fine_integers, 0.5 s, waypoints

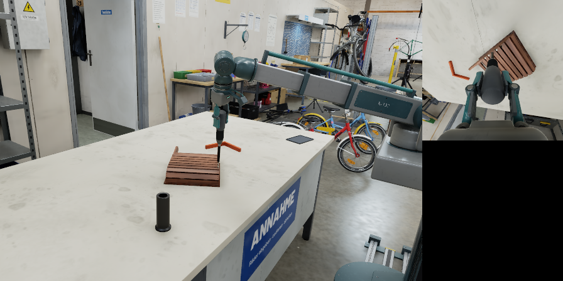R 668 416 247, 15 -23 -96, 13 97 -22, 36. Base. Camera 84 1383 540, 51 -80 -31, -83 -55 4
66774,41628,24713,1624,29572,-3401,3645,0,0,0

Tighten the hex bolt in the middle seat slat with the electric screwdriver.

67283,40822,24728,1605,29803,-3020,2667,2,-18,0
